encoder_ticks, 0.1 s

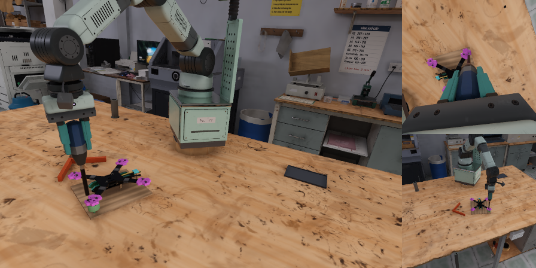R joints -42 49 5 77 -2 56 116, 405 382 966, -5 0 -100, 94 34 -5, 34. Camera 286 953 1220, -29 -88 -37, -96 29 7
1569,2610,2099,2921,2030,2683,3367,34

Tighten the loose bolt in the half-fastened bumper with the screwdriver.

1616,2683,2131,2790,2067,2801,3318,24
